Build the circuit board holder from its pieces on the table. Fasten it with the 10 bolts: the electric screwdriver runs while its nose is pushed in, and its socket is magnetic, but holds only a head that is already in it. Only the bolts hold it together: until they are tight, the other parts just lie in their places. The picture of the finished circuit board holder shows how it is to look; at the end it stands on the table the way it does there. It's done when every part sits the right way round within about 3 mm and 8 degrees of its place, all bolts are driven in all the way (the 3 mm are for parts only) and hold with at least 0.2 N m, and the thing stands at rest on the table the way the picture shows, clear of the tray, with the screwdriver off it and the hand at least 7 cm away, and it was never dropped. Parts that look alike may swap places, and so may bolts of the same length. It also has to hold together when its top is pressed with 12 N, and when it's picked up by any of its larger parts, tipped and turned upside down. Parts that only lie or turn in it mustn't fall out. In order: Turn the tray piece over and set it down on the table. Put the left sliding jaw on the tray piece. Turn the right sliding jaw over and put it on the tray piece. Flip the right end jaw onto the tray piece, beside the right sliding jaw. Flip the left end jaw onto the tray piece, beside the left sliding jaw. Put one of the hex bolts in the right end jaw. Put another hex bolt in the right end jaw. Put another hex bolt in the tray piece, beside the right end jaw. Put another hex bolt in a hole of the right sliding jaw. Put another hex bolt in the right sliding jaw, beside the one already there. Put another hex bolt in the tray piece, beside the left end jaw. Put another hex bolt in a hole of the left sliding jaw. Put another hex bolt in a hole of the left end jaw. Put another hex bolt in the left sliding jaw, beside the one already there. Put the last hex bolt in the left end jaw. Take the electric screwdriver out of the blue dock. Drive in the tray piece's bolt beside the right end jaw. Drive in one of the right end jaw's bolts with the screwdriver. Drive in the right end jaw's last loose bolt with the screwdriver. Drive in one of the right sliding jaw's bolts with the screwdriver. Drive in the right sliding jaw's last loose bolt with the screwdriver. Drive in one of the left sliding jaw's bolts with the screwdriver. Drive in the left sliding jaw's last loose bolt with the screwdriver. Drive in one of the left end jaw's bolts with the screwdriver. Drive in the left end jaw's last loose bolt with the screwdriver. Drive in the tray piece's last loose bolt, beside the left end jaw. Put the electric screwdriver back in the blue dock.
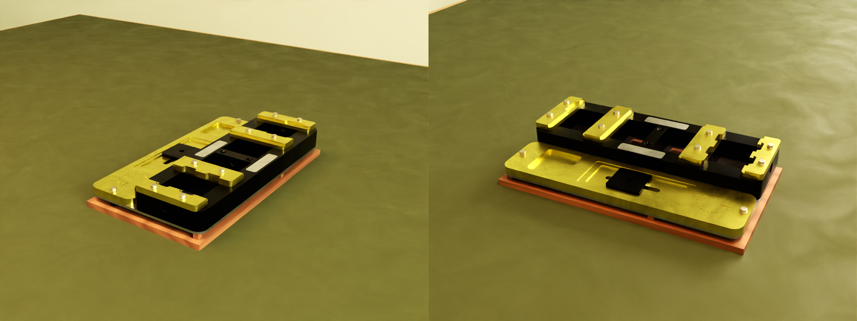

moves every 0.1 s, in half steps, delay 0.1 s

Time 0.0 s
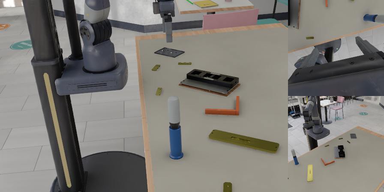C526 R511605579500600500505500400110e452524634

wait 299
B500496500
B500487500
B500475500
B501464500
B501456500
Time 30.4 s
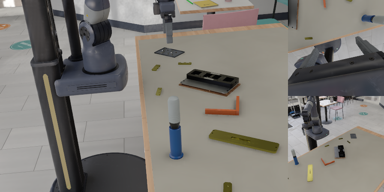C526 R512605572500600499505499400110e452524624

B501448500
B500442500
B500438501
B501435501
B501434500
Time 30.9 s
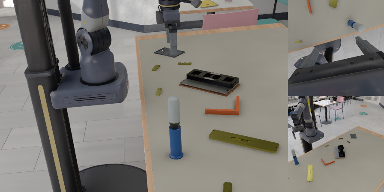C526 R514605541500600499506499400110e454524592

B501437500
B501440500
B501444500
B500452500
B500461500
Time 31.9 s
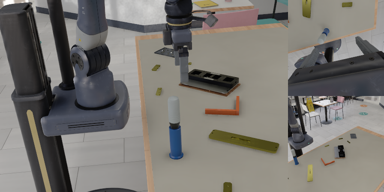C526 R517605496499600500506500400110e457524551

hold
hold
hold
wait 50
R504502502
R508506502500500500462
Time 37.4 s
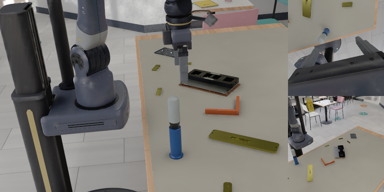C526 R517605496499600500506500400110e457524551

R520516506500502500500
R533528510500504500500
R551540515500508500500
R565552518500512500500
R573560520500516500500
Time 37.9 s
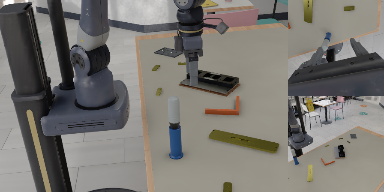C526 R529614499499600500499500400072e466526547

R572562521500518500500
R574564522501518498500
R575566521501518498500
R573566520501518498500
R571566519500516500500
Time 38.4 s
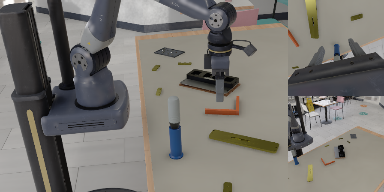C526 R549632505499600500482500402072e484535542

R571566519498516499500
R571566519499518497500
R569566520501518498500
R569568520501516498500
R567570519501516498500
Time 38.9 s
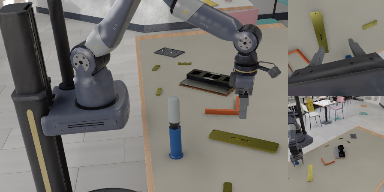C526 R569651511499600500467500406072e502549539

R567572519500516500500
R567572519498516499500
R567570519499516497500
R561566518501514498500
R551558515501510498500
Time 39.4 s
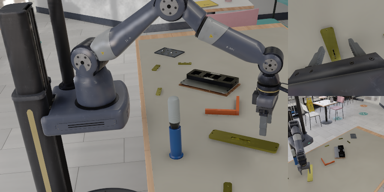C526 R587671516499600500453500412072e518570539

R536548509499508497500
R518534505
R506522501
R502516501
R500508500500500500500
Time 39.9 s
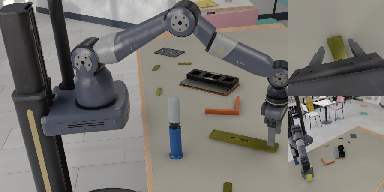C526 R593680517500600500450500413072e523579539

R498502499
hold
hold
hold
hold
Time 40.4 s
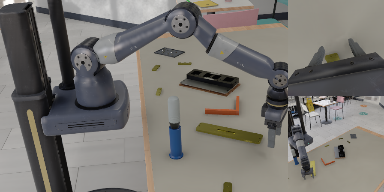C526 R593681517499600500450500413072e523579539

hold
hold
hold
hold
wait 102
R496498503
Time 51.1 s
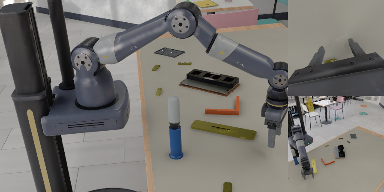C526 R593681517499600500450500413072e523579539

R495498506
R491496513
R483496525
R472492542500498500500
R461488559500496500500
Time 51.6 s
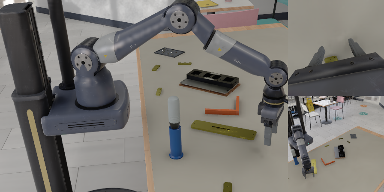C526 R589680523499600500450500413072e522574542

R454486568500496500500
R457486566500496500500
R465492551
R476502533
R489510517502498501500
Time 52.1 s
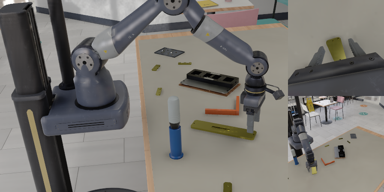C526 R579678538500600500453499412072e517563550

R495514506
R497512501500500500500
hold
hold
hold
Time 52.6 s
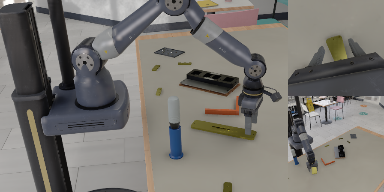C526 R579681539499600500453500412072e518564550

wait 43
R497504501
R496514503
R497522505
R498524508
R497522505
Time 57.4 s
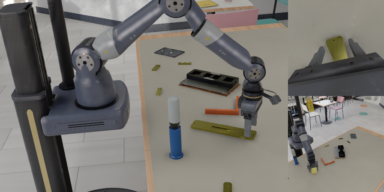C526 R579685540499600500453500412072e520567551

R499516502
R497510501
R497508501
R498506499
R498504499
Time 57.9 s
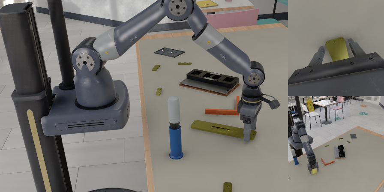C526 R579689540499600500453500412072e521569551

R498502499
hold
hold
R500498500
R500498500500500500497
hold
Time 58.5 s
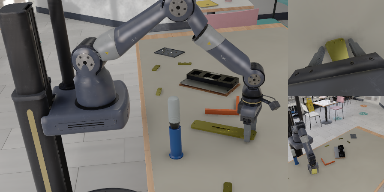C526 R579689540499600500453500412072e521570550

R497498501
hold
hold
R498498499501500498497
hold
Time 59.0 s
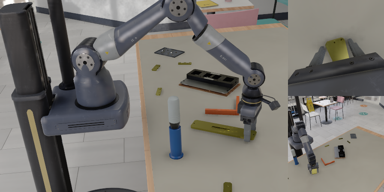C526 R579689540500600500453500412066e521569550

R498498499500500500497
hold
R498500499500500500497
hold
R498498499500500500497
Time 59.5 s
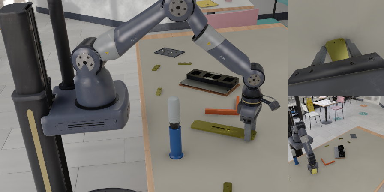C526 R579689540499600500453500412060e521570550

hold
R499498502500500500497
hold
R497498501500500500497
hold
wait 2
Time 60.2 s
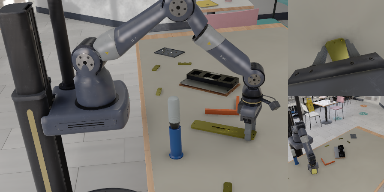C526 R579689540499600500453500412055e521569550

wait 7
R500494500
R502478496
R510458494
R520444488
R532436481
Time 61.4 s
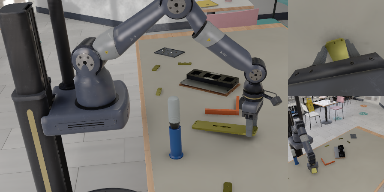C526 R581682539499600500453500412054e519566550

R548428473
R559424469
R562428467
R562430467
R554436469
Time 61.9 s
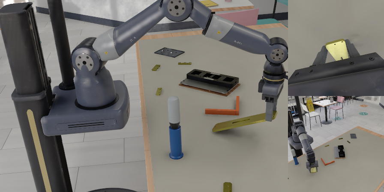C526 R597662531499600500453500412055e521571547

R540446475
R527454482
R515462492
R508478497
hold
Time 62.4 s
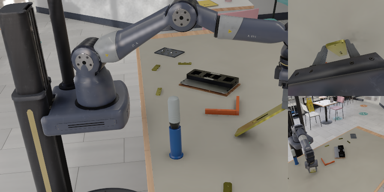C526 R604652527499600500453500412055e524577546

hold
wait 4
R497494501500500500496
R495480502500500500508
R491466504
R479460510
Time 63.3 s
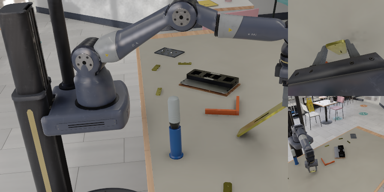C526 R604648527499600500453500412055e523574546

R464460517
R449460525
R439462531
R429466538
R419472544
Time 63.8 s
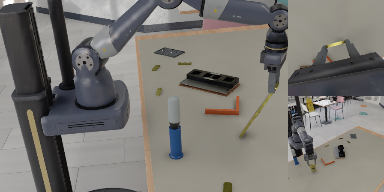C526 R590638534500600500453500412055e511554551

R407482549
R402492551
R405502550
R411510546
R421516540
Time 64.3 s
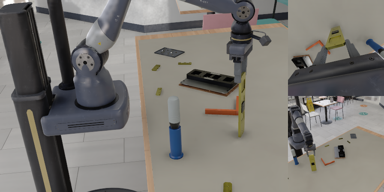C526 R565636548500600500453500412055e491536558

R433520533
R445522528
R455522522500500500500
R463522519
R470518514
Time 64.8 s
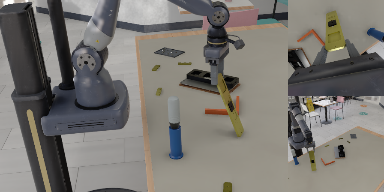C526 R550641555500600500453500411054e483531561

R486510506
R498504499
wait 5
R501502498
R491510504
R478522511
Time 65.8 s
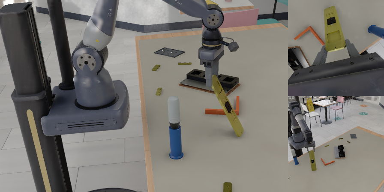C526 R547642556500600500454500411054e482531562

R466534518
R459542522
R453554525
R450568528
R450582528
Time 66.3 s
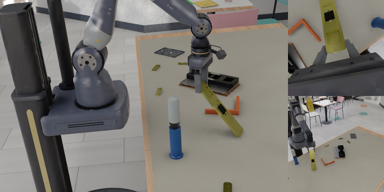C526 R536654563500600500454500411055e482531564

R451590524
R460590520
R469588516
R479578510
R487566504
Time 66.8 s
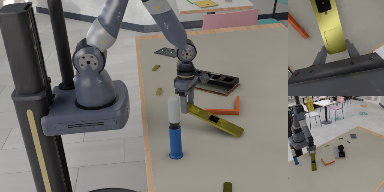C526 R525678568500600500453500411055e499541567

R492548503
R496532500
R498520499
R498512499
R498504499
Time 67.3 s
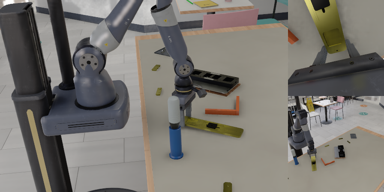C526 R524689569500600500454500411055e506548568

hold
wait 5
R498500499500500500514
R498500499500500500513
hold
hold
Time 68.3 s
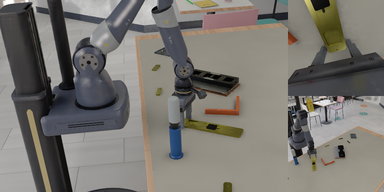C526 R524690569500600500454500411068e506548568

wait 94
R500498500
R500492500
R501484498500498500480
R505470496500490500500
R511462492500478500500
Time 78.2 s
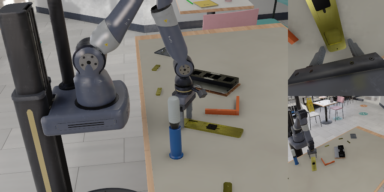C526 R524687569500600500455500411061e503545568

R520468488500460500500
R526478484500446500500
R532484482500440500500
R530488482500440500500
R529490483500440500500
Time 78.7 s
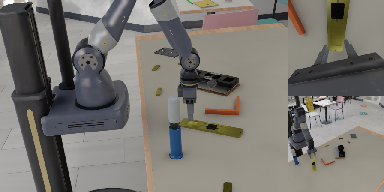C526 R531680565500600500499500400048e500543565

R531492484500440500500
R532492482500440500500
R530492482500440500500
R529494483501440498500
R531496484501440498500
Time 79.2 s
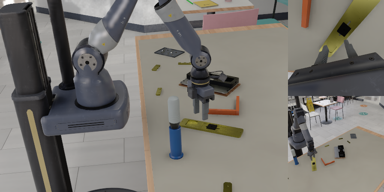C526 R539678561499600500553500415048e502544562

R531500484500440500500
R529504483500444500500
R521514486500456500500
R514522491498470499500
R506520496
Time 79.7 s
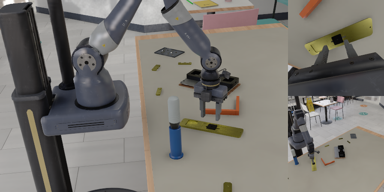C526 R547680557499600500587501451048e506548560

R500514500501496498500
hold
hold
hold
hold
hold
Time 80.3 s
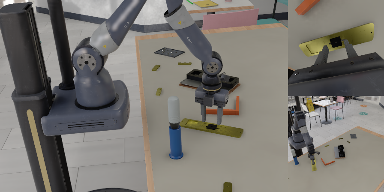C526 R547683557500600500589500454048e508549560

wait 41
R498502499
R498510499
R501518498
R501518498
R498512499
R497508501
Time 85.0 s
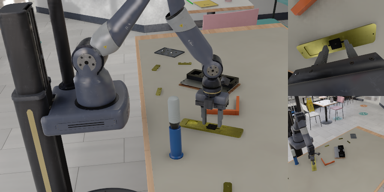C526 R547686557500600500589500454048e510552559

R497506501
R498504499
R498504499
hold
hold
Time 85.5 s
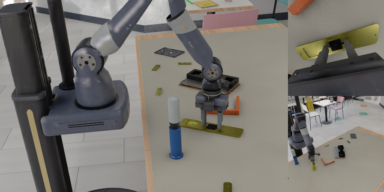C526 R547688557500600500589500454048e511553559

R498500499
R498500499500500500460
R498500499500500500460
R500500500500500500460
R500498500500500500465
hold
